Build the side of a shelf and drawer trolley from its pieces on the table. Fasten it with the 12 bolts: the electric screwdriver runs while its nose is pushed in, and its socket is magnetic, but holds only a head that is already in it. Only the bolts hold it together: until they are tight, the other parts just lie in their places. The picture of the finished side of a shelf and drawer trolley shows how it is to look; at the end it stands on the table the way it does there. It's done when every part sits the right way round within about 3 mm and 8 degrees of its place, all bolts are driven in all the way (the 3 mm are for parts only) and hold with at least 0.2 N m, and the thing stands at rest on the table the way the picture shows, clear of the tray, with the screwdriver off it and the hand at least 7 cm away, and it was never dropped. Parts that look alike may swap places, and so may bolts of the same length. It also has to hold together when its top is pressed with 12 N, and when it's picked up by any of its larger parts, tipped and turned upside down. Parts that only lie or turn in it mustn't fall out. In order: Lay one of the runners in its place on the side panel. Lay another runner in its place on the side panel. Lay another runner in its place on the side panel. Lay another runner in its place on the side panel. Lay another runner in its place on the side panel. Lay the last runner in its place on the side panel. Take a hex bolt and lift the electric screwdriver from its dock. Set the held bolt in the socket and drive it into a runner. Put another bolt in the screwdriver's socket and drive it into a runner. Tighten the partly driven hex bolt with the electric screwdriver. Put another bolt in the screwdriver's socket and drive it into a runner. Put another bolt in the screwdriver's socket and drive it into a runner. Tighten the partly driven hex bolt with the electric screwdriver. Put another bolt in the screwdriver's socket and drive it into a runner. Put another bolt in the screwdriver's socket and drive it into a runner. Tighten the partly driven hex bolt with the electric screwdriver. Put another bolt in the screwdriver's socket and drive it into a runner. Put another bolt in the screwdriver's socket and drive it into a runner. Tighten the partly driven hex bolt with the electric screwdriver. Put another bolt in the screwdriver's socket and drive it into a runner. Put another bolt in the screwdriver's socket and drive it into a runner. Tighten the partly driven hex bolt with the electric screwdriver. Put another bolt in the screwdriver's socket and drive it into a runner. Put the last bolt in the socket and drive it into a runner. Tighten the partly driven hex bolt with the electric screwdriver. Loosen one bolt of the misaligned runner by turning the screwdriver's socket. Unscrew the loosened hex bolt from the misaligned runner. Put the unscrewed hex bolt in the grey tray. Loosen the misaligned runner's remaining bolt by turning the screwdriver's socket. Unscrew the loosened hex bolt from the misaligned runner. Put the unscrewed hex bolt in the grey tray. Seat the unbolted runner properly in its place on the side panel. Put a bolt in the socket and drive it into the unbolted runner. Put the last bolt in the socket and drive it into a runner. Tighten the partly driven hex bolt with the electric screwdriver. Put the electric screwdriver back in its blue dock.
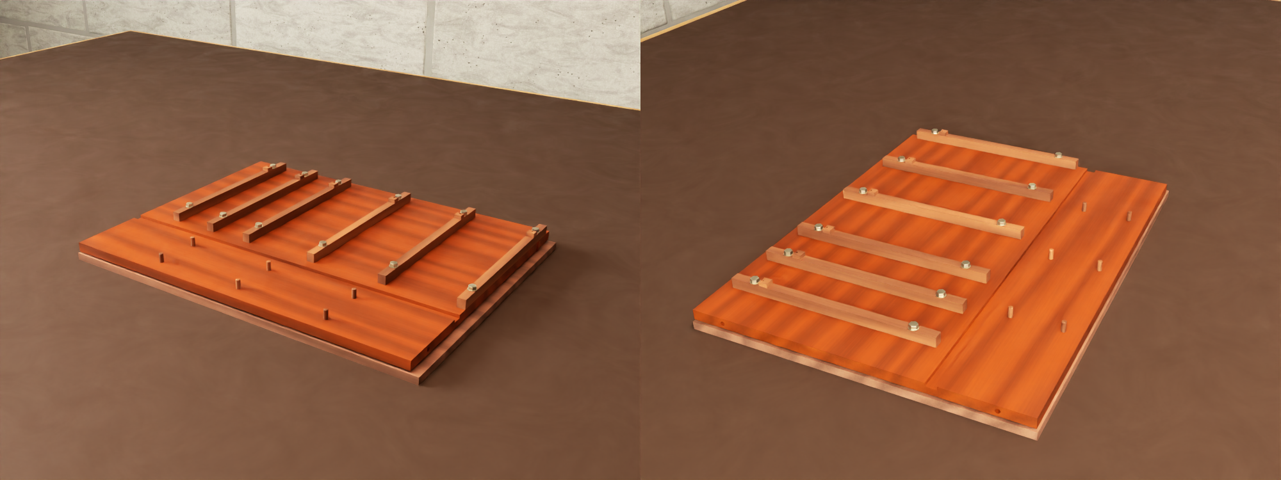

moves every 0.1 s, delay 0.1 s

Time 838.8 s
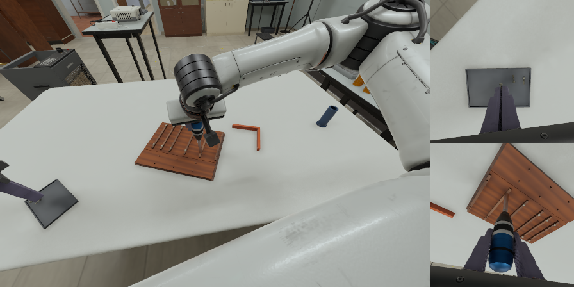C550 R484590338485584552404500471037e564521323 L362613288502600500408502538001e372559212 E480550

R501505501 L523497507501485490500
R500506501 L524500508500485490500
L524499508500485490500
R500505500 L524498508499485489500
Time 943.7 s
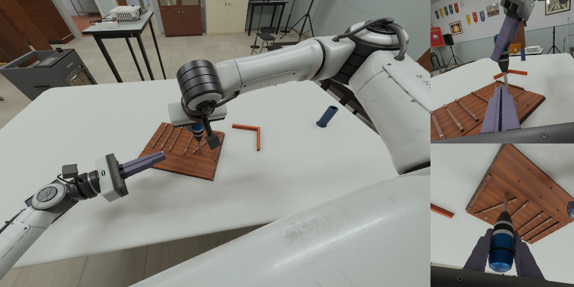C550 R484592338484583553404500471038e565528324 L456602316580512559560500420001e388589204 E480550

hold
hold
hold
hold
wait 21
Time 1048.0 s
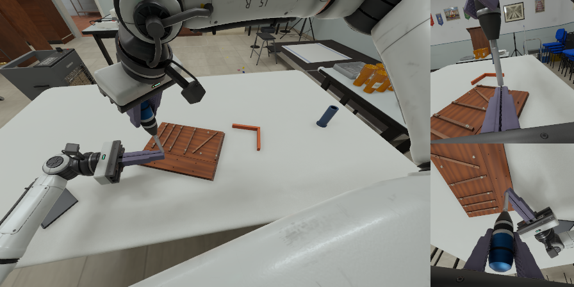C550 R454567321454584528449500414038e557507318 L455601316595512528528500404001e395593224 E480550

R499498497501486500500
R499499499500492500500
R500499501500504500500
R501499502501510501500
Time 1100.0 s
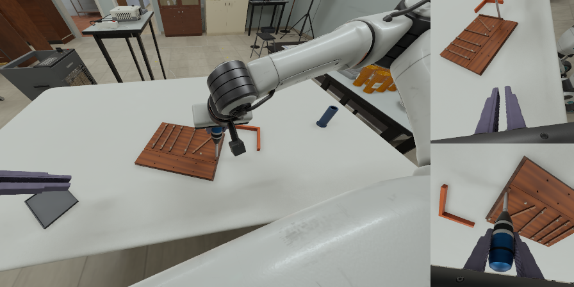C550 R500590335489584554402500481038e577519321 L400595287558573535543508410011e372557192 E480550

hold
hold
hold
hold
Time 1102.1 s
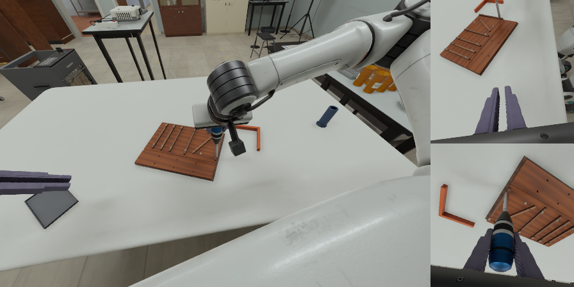C550 R500590335489584554402500481038e577519321 L400595287558573535543508410011e372557192 E480550

hold
R500501500
R500503500
R500505500
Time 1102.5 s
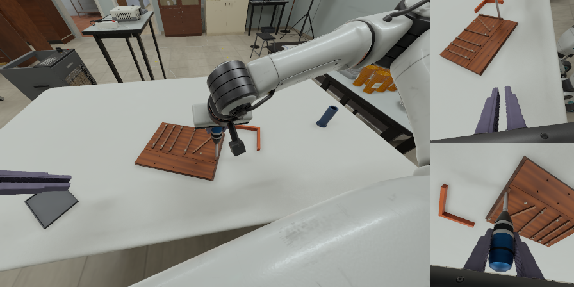C550 R500590335489584554402500481038e577519321 L400595287558573535543508410011e372557192 E480550

R500507500
hold
R500505500
hold
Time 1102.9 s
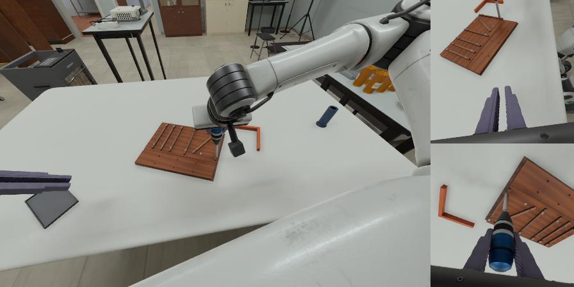C550 R500591335490584554402500481038e576520321 L400595287558573535543508410011e372557193 E480550

hold
hold
hold
hold
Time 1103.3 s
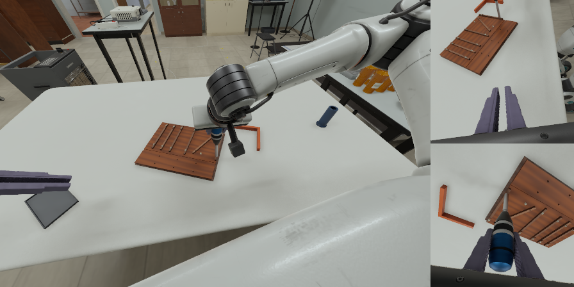C550 R500592335490584554402500481038e576520321 L400595287558573535543508410011e372557193 E480550

hold
R501505500
hold
hold
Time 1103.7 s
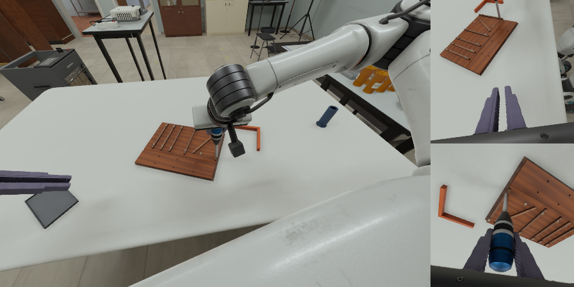C550 R500592335489583554402500481038e576520321 L400595287558573535543508410011e372557193 E480550

hold
hold
hold
hold
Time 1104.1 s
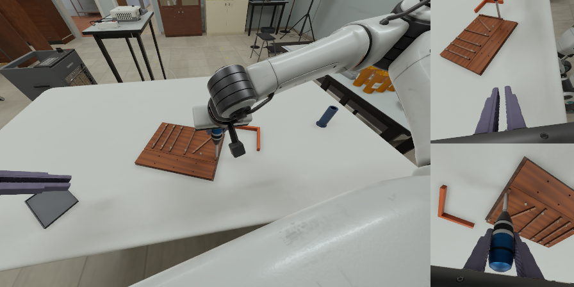C550 R500592335489583554402500481038e576520321 L400595287558573535543508410011e372557193 E480550

hold
hold
hold
hold
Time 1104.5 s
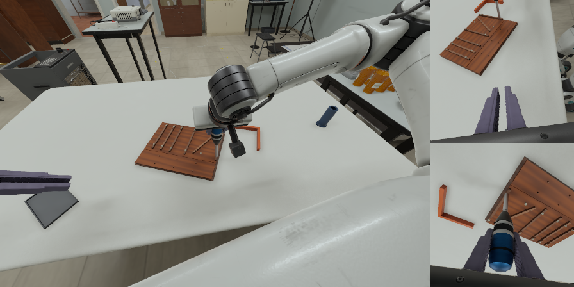C550 R500592335489583554402500481038e577520321 L400595287558573535543508410011e372557193 E480550

hold
hold
hold
hold
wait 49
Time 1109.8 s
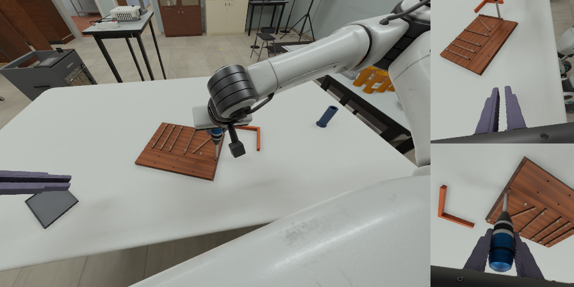C550 R500592335489583554402500481038e576520321 L400595287558573535543508410011e372557193 E480550

hold
hold
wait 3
R501504500499500500500 L501501501
R503502504496500503500 L505501503501502502500
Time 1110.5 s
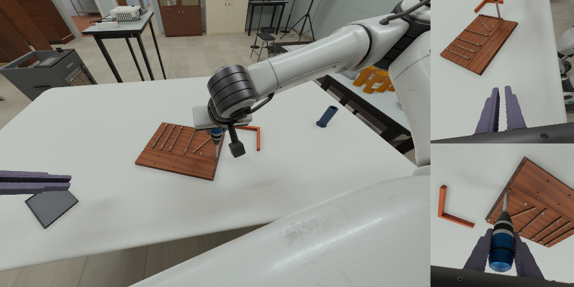C550 R500592335489583554402500481038e576520321 L400595287558573535543508410011e372557193 E480550

R505501507492500506500 L511502506502505505500
R508503510489500508500 L520503510503508507500
R509506511487500509500 L526506514504510509504
R508506511487500509500 L530506516505512511500
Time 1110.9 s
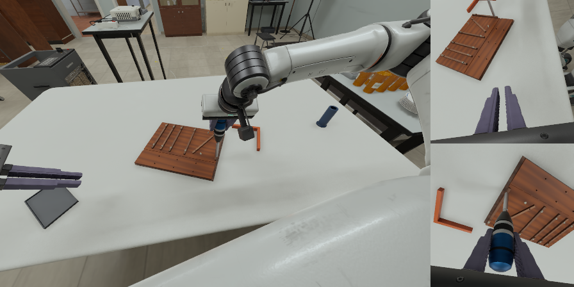C550 R503592339482589543402489481038e586522319 L406596291555577532533515407011e372560197 E480550

R507506510488500508500 L532506517505513512500
R506505508489500508500 L532506517505514512497
R505503506491500507500 L532506516504514511500
R502495503495500504500 L532506516504514511500
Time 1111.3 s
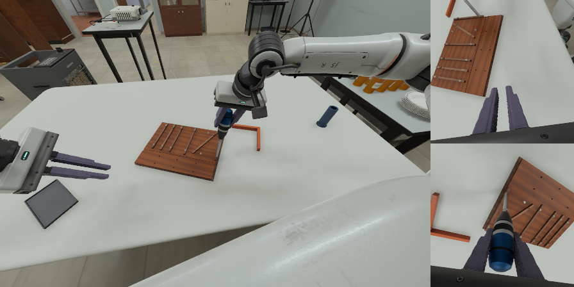C550 R506594344472592527404475484038e597527314 L420598299547584527510525404015e375567211 E480550

R500488500 L530506516504515511500
R506489500503496499500 L530506516503515511500
R514494501506491498500 L531506516502515510500
R521496502508489498500 L532505515502515510500
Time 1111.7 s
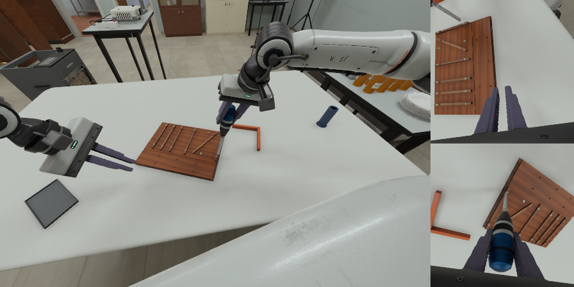C550 R508590344470592526405475480038e600527313 L433601307537591521483529406013e380570229 E480550

R523495502509487497500 L531505515502515510500
R524494502510486496500 L531505516502515510505
R524494502510487496500 L532504517501516509500
R524494501509487496500 L532504517501516509500
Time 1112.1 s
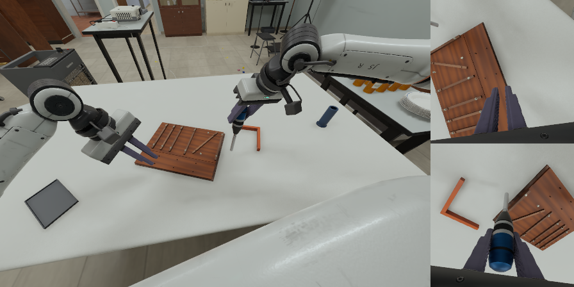C550 R519589346468589533411484458038e610530306 L447603315527595515456526414013e390569247 E480550

R523494501509487496500 L532505517501516509500
R521494502509487497500 L531506516500516509505e531487532
R519494501508488497500 L531506517499516508500
R514495500506492498500 L531505517499517508500
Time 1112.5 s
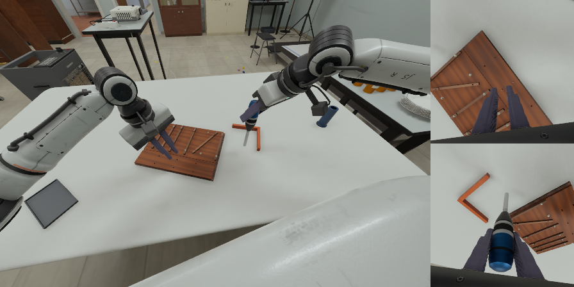C550 R529586348465585539420495440038e619533296 L461605323516598508433517428018e403565262 E480550

R509497500504495498500 L532504516499517508500
R505499500502497499500 L532503516499516507500
R501499500501499500500 L531504516498516507503
L525511513498513506500
